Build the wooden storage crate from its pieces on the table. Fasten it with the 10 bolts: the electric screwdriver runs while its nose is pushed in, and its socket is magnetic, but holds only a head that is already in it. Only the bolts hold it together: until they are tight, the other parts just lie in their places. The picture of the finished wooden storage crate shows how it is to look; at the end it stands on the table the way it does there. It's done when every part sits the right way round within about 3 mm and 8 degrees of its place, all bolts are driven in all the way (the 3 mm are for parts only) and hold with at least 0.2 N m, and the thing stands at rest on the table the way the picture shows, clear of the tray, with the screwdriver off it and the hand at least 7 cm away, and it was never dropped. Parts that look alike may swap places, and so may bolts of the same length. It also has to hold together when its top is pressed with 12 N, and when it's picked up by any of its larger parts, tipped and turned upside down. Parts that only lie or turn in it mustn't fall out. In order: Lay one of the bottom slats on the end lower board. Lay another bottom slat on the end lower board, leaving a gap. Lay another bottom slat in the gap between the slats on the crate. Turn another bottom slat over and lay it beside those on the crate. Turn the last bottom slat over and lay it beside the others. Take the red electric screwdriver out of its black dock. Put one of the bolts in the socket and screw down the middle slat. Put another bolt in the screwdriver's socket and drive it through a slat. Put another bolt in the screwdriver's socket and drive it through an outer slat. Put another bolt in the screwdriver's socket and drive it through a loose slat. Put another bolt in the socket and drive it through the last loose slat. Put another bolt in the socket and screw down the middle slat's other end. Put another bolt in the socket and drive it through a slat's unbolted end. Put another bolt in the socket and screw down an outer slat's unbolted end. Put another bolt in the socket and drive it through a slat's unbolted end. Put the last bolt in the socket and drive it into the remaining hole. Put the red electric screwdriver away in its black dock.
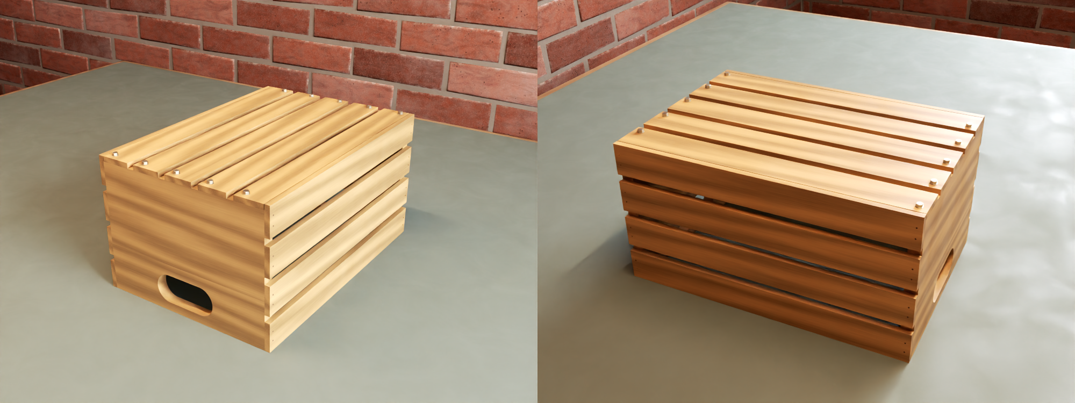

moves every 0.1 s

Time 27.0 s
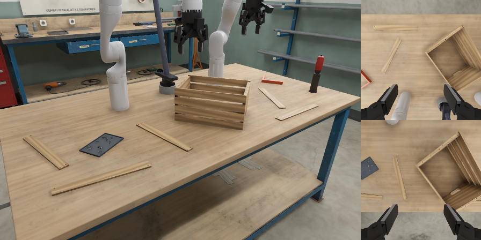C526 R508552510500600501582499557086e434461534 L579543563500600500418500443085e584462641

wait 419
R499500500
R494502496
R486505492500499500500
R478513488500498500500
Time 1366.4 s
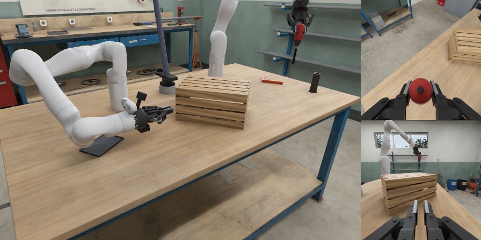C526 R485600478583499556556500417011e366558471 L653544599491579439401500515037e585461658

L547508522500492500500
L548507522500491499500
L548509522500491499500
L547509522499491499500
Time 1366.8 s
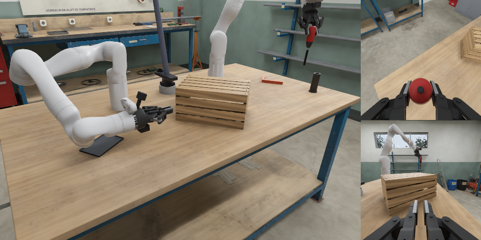C526 R485600478583499556556500417011e366558471 L671547607498579439400500504037e598466660

L546512522499491500500e531516510
L545514521500492500500
L544517520500494500500
L537524517500496499500
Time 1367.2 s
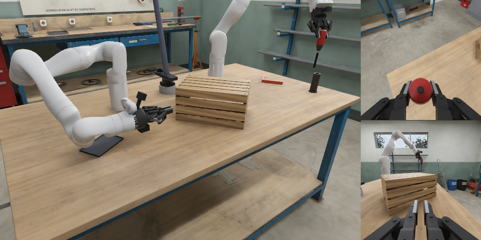C526 R485600478583499556556500417011e366558471 L693554617505579439400500492037e612474663

L520537510
L505545500
L499544497
L498537498
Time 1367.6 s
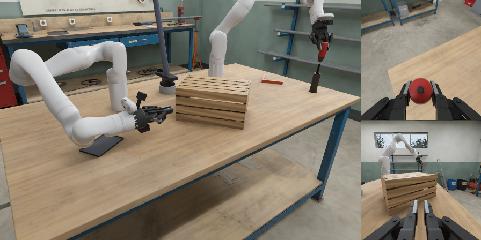C526 R486600478583499556556500417011e366558471 L699572619507579439401501490037e620480665

L498530498e508507504
L499526498
L500521500
L500514501
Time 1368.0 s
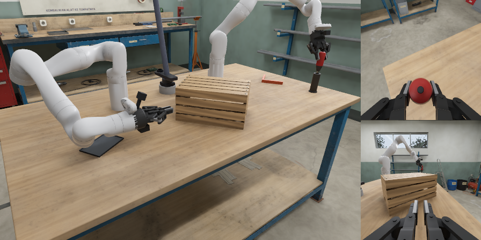C526 R485600478583499556556500417011e366558471 L699584619507579439401501490037e624483667

hold
L499500500
hold
hold
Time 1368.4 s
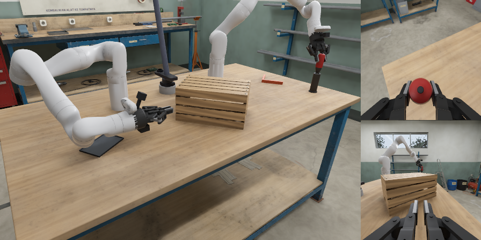C526 R485600478583499556556500417011e366558471 L698585619507579439401501490037e625483667

L500499500
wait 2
L500501500
L500503501
L499504501
L500504501
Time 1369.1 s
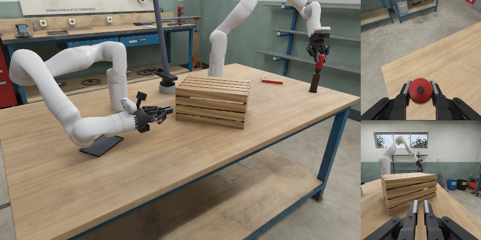C526 R485600478583499556556500417011e366558471 L698586619507579439401501490037e625484667

L500504500
L500504500
L500504500
L500504501
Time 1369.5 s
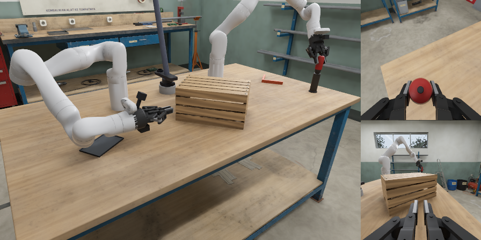C526 R485600478583499556556500417011e366558471 L698588619507579439401501490037e626484667

L500504500
L499504500
L499504499
L500499500
hold
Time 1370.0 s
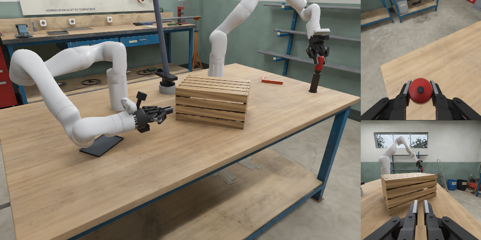C526 R485600478583499556556500417011e366558471 L699589619507579439401501490037e626485667

hold
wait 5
L499500500500500500528
hold
hold
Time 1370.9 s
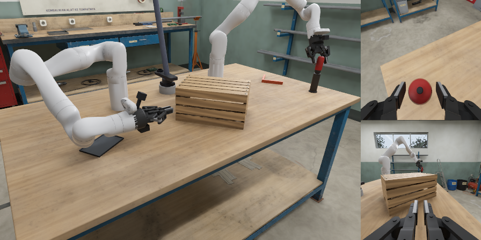C526 R485600478583499556556500417011e366558471 L698589619507579439401501490066e626484667

hold
L500500501
L500497503
L500494505
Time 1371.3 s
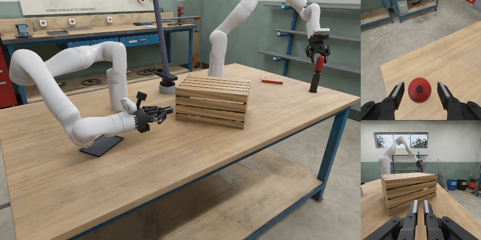C526 R485600478583499556556500417011e366558471 L698588620507579439401501490065e626484667

L500493506
L499491506
L499485512
L499477517
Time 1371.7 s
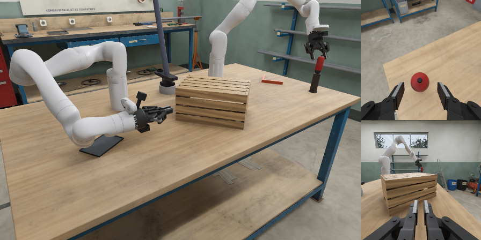C526 R485600478583499556556500417011e366558471 L698583624507579439401501489065e624483668

L499475520
L498476518
L498476521
L497477519
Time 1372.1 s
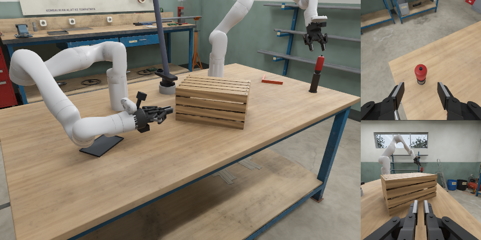C526 R485600478583499556556500417011e366558471 L697572633507579439401501489065e620480671

L497481515
L499486510
L500493504
L500499502
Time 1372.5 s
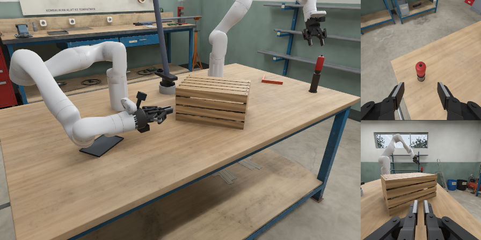C526 R485600478583499556556500417011e366558471 L697567636507579439401501490065e618479672

hold
hold
hold
hold
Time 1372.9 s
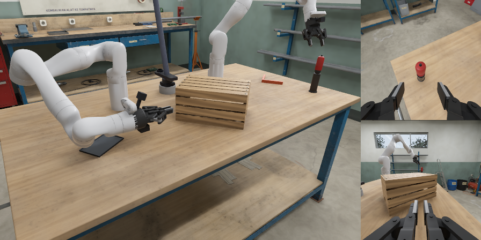C526 R485600478583499556556500417011e366558471 L697567636507579439401501490065e618479672

hold
hold
hold
hold
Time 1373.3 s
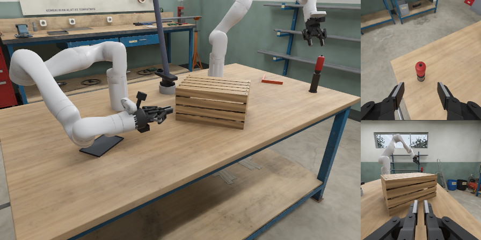C526 R485600478583499556556500417011e366558471 L697567636507579439401501490065e618479672

done
